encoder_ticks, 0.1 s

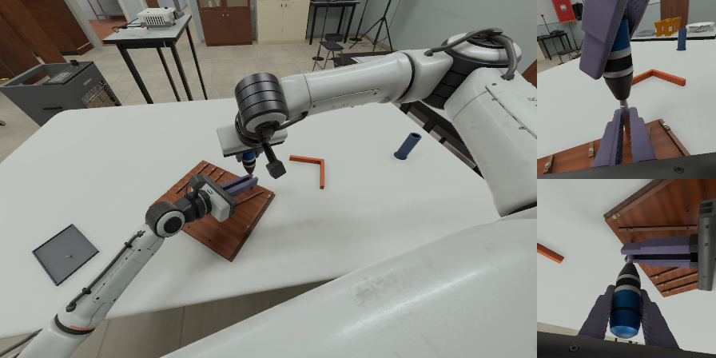R joints 98 33 -95 118 -118 84 -92, 508 -97 159, 55 0 -83, 0 100 0, 37. L joints 27 23 -50 103 52 -33 162, 497 -99 65, 44 -84 -34, -89 -46 -1, 11. Torso joints 292. Base. Head -20 50. Camera 142 -26 496, 60 -22 -77, -34 -94 0
3164,2422,965,3393,705,3005,999,37,2361,2305,1476,3220,2645,1668,3894,11,292,0,0,2048,1821,2618

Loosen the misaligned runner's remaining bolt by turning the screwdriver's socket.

3164,2375,966,3366,711,3070,1102,27,2362,2305,1476,3223,2642,1660,3899,0,292,0,0,2048,1821,2618
